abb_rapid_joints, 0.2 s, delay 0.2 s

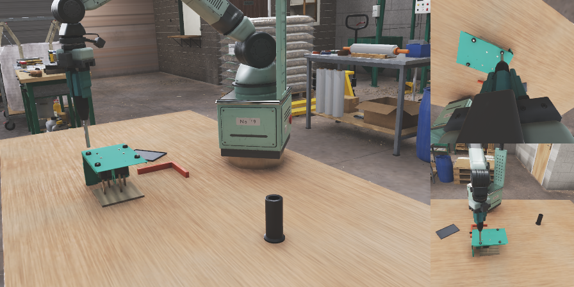R joints -32 42 18 75 -14 65 -28, 421 361 304, 1 -1 -100, 99 -16 1, 34. Camera -294 1335 479, 30 -91 -29, -95 -30 -5
MoveAbsJ [-32.4,41.6,18.2,75.1,-14.0,65.4,-28.5], vmax, fine, tool0;
g_MoveTo 33.8;

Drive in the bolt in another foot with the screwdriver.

MoveAbsJ [-30.1,29.8,17.2,92.6,-10.1,59.1,-19.7], vmax, fine, tool0;
g_MoveTo 23.7;
